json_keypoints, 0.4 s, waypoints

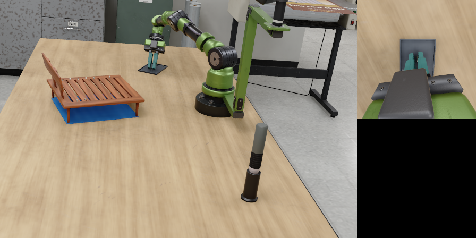R 230 -452 21, 12 48 -87, 97 -25 0, 12. Camera 432 1802 748, -14 -90 -40, -99 11 10
{"arm": {"points": [215.1, -510.1, 124.6, 214.5, -448.0, 20.6, 245.5, -456.2, 20.5]}}

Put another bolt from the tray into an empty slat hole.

{"arm": {"points": [215.2, -510.2, 124.7, 220.5, -449.8, 20.7, 239.9, -454.9, 20.6]}}
